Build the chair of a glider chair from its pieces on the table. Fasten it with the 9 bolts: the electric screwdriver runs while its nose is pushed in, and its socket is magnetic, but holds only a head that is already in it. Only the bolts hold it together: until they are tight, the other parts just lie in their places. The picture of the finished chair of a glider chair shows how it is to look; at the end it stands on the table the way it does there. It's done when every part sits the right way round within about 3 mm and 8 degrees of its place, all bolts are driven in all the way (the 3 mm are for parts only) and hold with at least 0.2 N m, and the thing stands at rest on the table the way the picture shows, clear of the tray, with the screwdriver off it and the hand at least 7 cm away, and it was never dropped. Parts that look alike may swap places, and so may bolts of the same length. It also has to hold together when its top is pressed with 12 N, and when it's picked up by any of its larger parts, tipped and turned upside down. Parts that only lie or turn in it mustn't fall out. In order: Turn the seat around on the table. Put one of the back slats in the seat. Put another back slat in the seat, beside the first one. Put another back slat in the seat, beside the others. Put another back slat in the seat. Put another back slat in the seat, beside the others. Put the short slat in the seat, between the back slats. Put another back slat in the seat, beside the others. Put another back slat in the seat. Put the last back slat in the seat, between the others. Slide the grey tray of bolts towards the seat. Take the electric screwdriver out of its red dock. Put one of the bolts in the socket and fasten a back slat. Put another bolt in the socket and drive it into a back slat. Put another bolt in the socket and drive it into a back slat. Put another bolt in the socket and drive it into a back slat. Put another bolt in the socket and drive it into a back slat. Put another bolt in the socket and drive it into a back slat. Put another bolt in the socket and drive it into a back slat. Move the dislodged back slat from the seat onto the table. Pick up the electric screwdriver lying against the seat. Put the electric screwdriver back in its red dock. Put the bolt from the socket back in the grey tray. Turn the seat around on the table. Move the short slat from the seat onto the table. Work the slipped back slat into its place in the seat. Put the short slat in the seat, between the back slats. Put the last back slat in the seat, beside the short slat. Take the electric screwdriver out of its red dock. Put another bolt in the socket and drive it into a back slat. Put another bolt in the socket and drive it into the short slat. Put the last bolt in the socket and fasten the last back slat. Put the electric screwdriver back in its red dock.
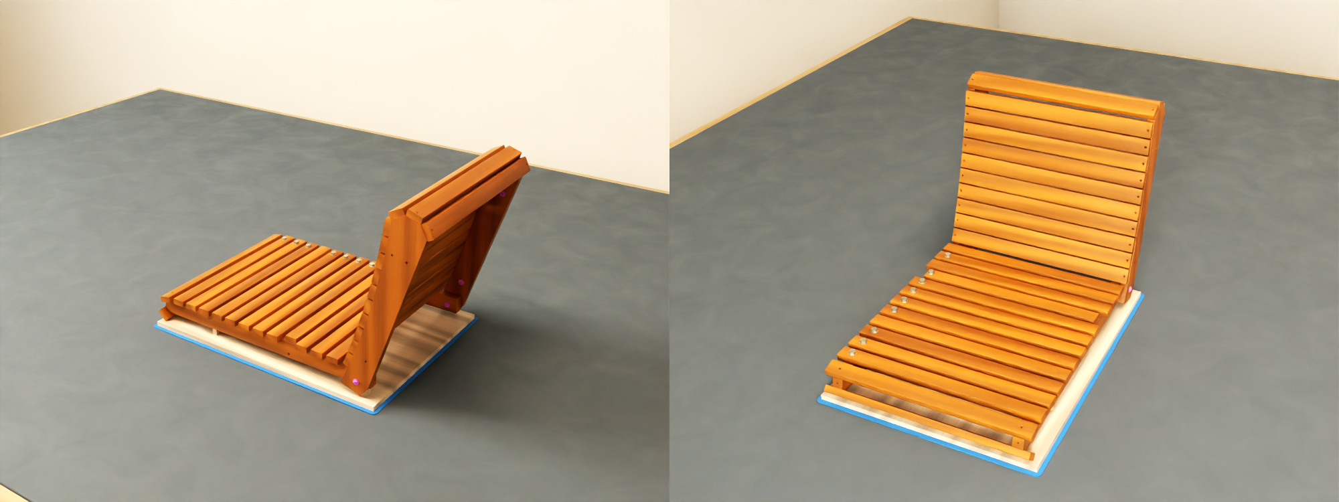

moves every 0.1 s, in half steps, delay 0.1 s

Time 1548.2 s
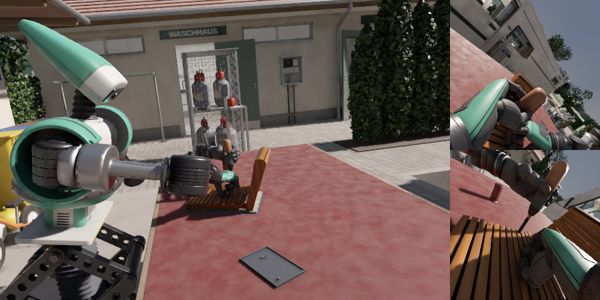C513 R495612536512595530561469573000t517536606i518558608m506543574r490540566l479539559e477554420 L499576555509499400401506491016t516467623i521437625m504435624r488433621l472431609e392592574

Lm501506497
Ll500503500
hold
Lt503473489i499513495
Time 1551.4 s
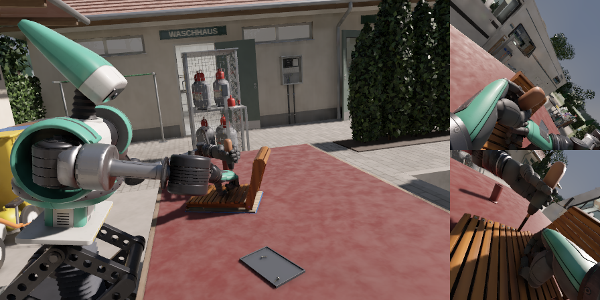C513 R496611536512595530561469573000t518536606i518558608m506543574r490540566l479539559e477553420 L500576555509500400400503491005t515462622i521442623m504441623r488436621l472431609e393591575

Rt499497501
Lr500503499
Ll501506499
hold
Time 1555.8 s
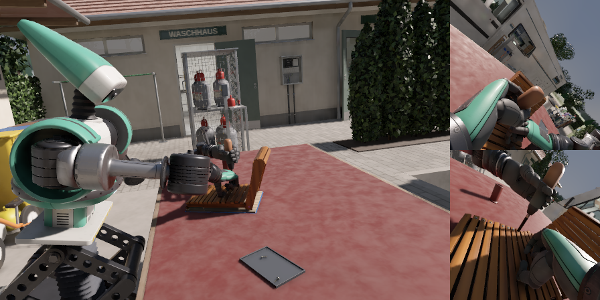C513 R495611536511595529561470573006t517530606i518558608m506543574r490540566l479539559e477553420 L500575555509500400400503491000t516459621i520444623m504444622r487440621l473431609e393592575

Rt501506499 Lr501503499
Rt501506498 L505500508
hold
Rt500503499
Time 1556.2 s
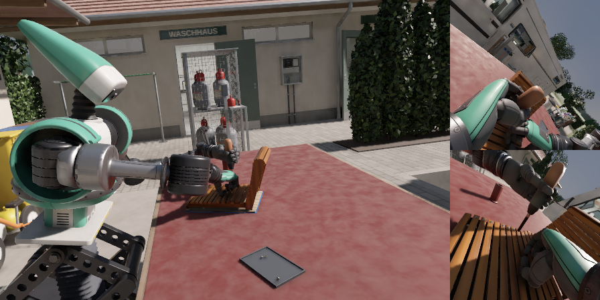C513 R495611536512595530561470573000t518537604i518558608m506543574r490540566l479539559e477553420 L500576555509500400400503491000t516459622i521444623m504444622r488440621l473431609e393591575

hold
Rt500500501
hold
Rt499498502 Lt503476488r500502500l500502500
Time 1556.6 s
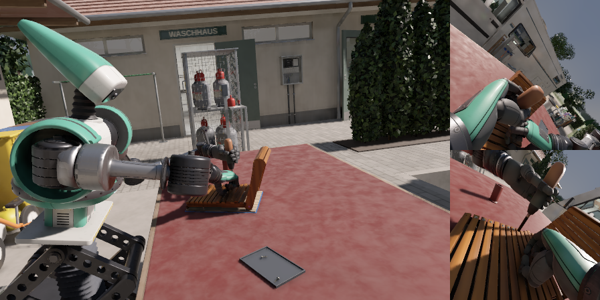C513 R495611536512595530561469573000t518539604i518558608m506543574r490540566l479539559e477553420 L500575555509500400400503491000t516458622i521442624m504445622r488440621l473430609e393591575

hold
Rt499497502
Rt499497502 Lr500503499
Rt499496502
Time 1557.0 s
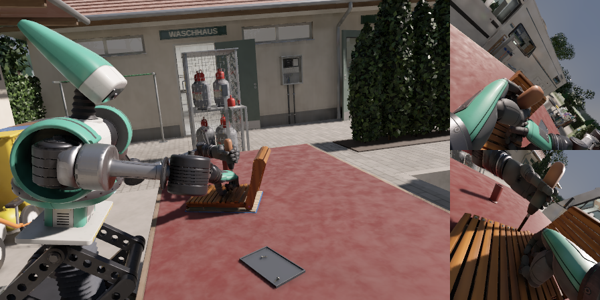C513 R495611536512595530561469573000t518538605i518558608m506543574r490540566l479539559e477553420 L500576555509500400400503491000t516458621i521442624m504445622r488440621l473430609e393591575

hold
Rt499496502
Rt499495502
hold
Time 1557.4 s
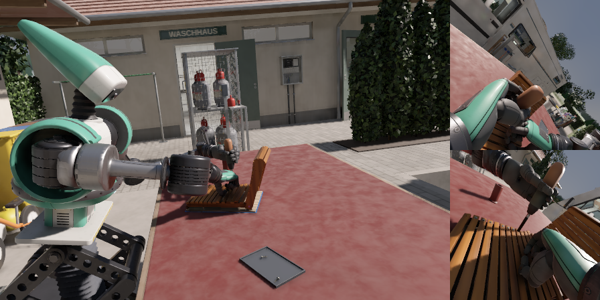C513 R495611536512595530561469573000t518538606i518558608m506543574r490540566l479539559e477553420 L500576555509500400400503491000t516458621i521442624m504445622r488440621l473430609e393591575

Rt499495502
Rt499495502
hold
Rt499495502
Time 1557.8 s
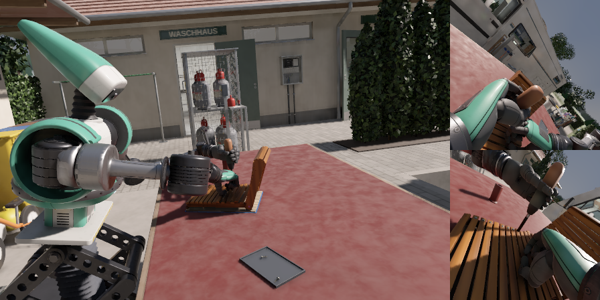C513 R495611536512595530561469573000t518537606i518558608m506543574r490540566l479539559e477553420 L500576555509500400400503491000t516458621i521442624m504445622r488441621l473430609e393591575

Lm501500500
hold
hold
Lt502482492i499510497m500501500l500502500
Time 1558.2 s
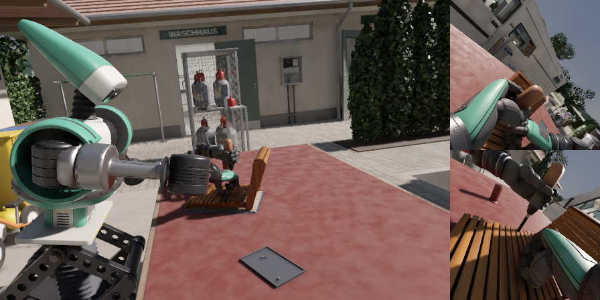C513 R495611536512595530561469573000t517536606i518558608m506543574r490540566l479539559e477553420 L500576555509500400400503491000t516458621i521442624m505445622r488441621l473430609e393591575

Rt499496501 Lt501494498i500503499r500501500l500501500
Lt500501500i500499500m500499500r500499500l500499500
Lt500501500i500499500m500498500r500498500
Rt500496500 Lt500499499i500498500m500497500r500497500l500497500
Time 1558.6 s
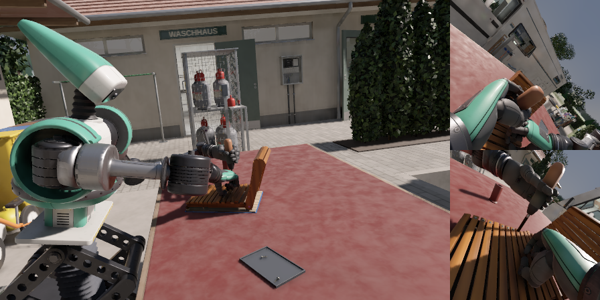C513 R495611536512595530561469573000t517536606i518558608m506543574r490540566l479539559e477553420 L500576555509500400400503491004t516462622i522441624m505445622r488440621l473429609e393591575

Lt500498499i500498500m500497500r500497500l500497500
Lt500502499i500494500m500493500r500494500l500494500
Lt500512501i500487501m499485502r500488500l500491500
Rt500497501 Lt500522500i500482501m499481502r500485500l500486500
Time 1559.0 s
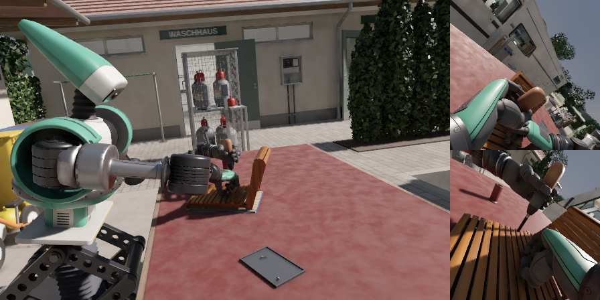C513 R496611536512595530561470573000t518536604i518558608m506543574r490540566l479539559e477553420 L501576555509500400400502491015t516467623i521436624m505439623r488435621l473424609e393591575

Lt500528500i500481501m500480502r500487501l500486499
Lt499518500i500488500m500487501r500488500l500492499
Rt500497501 Lt499506501l500498500
Ll500502501
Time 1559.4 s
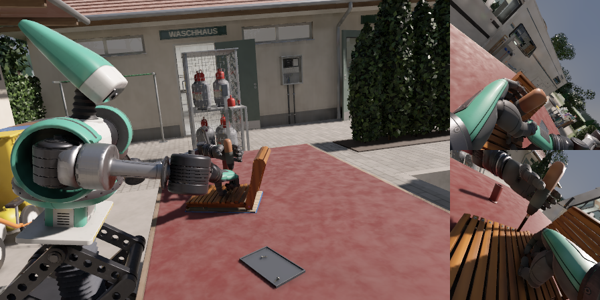C513 R496611536512595530561470573000t518535604i518558608m506543574r490540566l479539559e477553420 L501576556510500400400502490062t515493624i522416625m504417625r488418622l473409609e393591575

Ll500503500
Ll499500500
Ll499499499
Ll500501500
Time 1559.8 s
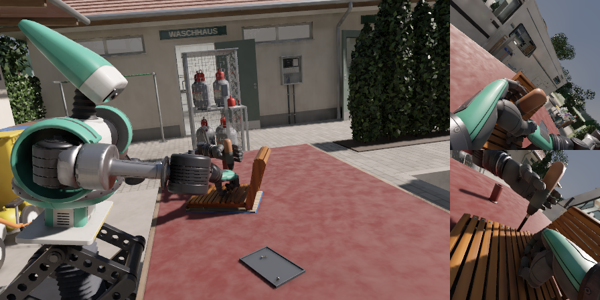C513 R496611536512595530561470573000t518535604i518558608m506543574r490540566l479539559e477553420 L501576556509500400400502491060t515491625i522416625m504416625r488415622l472411609e393591575

Rt499496502
hold
hold
hold
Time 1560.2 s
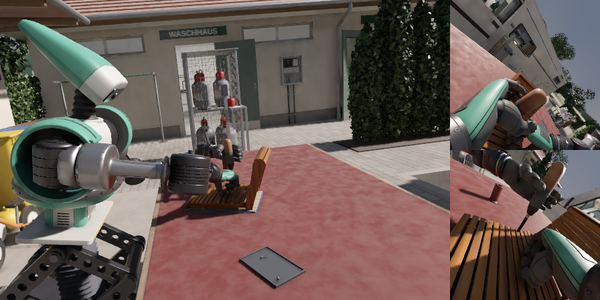C513 R496611536512595530561470573000t517535604i518558608m506543574r490540566l479539559e477553420 L501576556509500400400502491060t515491625i522416625m504416625r488415622l473413609e393591575

hold
Rt500496501
hold
Rt500495502
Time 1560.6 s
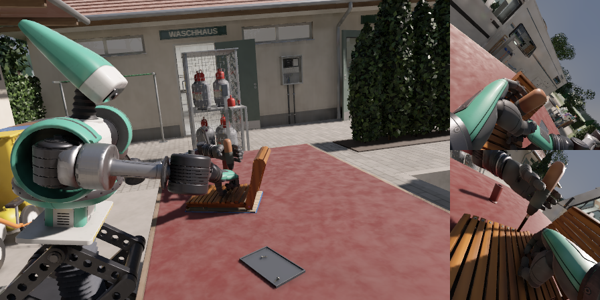C513 R496611536512595530561470573000t517535604i518558608m506543574r490540566l479539559e477553420 L501576556509500400400502491060t515491625i522416625m504416625r488415622l473413609e393591575

Rt500495502
hold
hold
Rt500494502
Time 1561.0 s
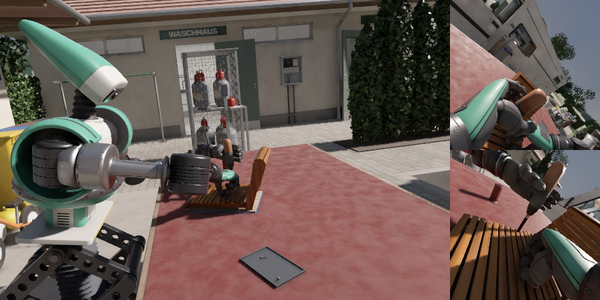C513 R496611536512595530561470573001t518535604i518558608m506543574r490540566l479539559e477553420 L501576556509500400400502491060t515491625i522416625m504416625r488415622l473413609e393591575

hold
hold
Rt499493503
Rt499492504 L500500500
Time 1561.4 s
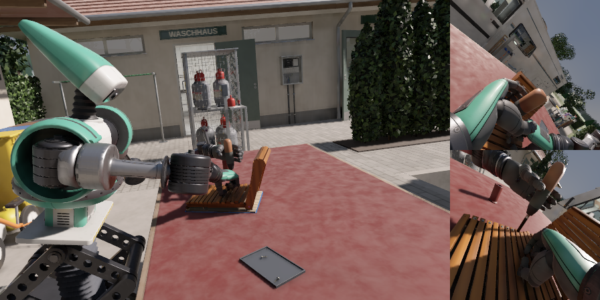C513 R496611536512595530561470573001t518535603i518558608m506543574r490540566l479539559e477553420 L501576556509500400400502491060t515491625i522416625m504416625r488415622l473413609e393591575

Rt499493502
Rt499491503
Rt500493502
Rt499491504
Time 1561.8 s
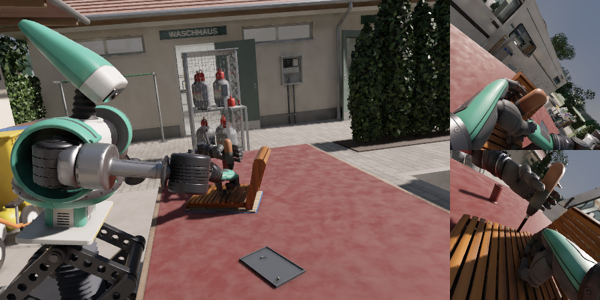C513 R496610536511595530561470573003t517533604i518558608m506543574r490540566l479539559e477553420 L501576556509500400400502491060t515491625i522416625m504416625r488415622l473413609e393591575

Rt500494501
hold
Rt500494501
Rt500493502
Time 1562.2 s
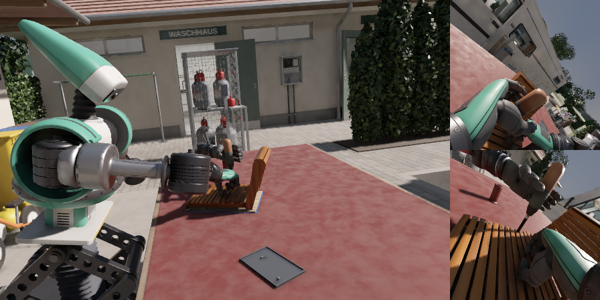C513 R496610536511595529561470573004t517532604i518558608m506543574r490540566l479539559e477553421 L501576556509500400400502491060t515491625i522416625m504416625r488415622l473413609e393591575

hold
hold
hold
hold
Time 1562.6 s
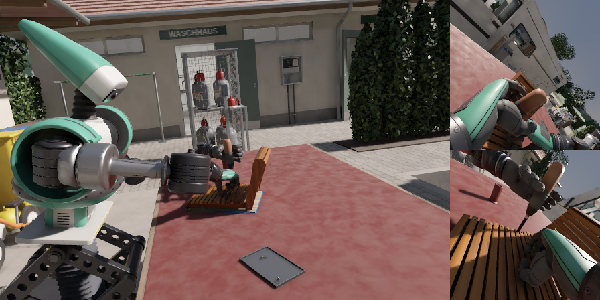C513 R496610536511595529561470573004t518532604i518558608m506543574r490540566l479539559e477553421 L501576556509500400400502491060t515491625i522416625m504416625r488415622l473413609e393591575

hold
Rt500492503
hold
Rt500495502
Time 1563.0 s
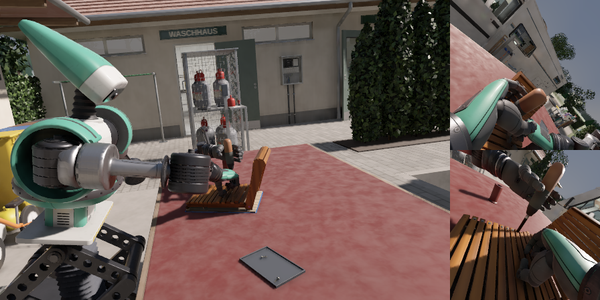C513 R496610536511595529561470573005t518531605i518558608m506543574r490540566l479539559e477552421 L501576556509500400400502491060t515491625i522416625m504416625r488415622l473413609e393591575

Rt500495501
hold
hold
Rt501495501
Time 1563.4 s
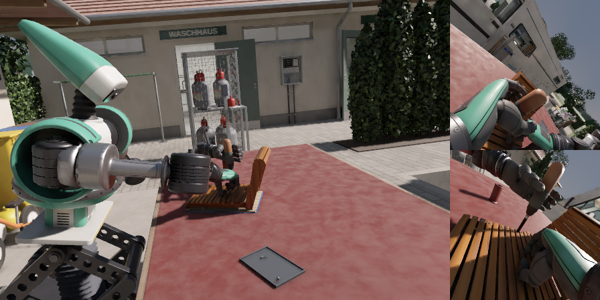C513 R496610536511595529561470573004t518531604i518558608m506543574r490540566l479539559e477552420 L501576556509500400400502491060t515491625i522416625m504416625r488415622l473413609e393591575

hold
Rt500494502
Rt500494502
hold
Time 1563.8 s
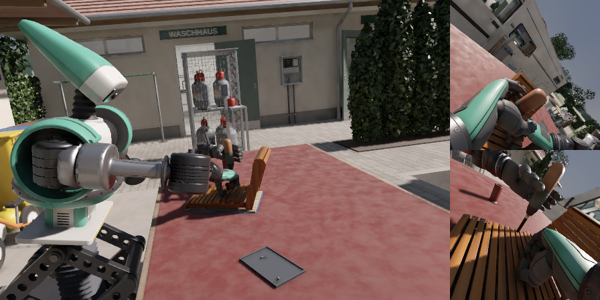C513 R496610536511595529561470573004t518531604i518558608m506543574r490540566l479539559e477552420 L501576556509500400400502491060t515491625i522416625m504416625r488415622l473413609e393591575

hold
Rt500494502
Rt500493503
hold
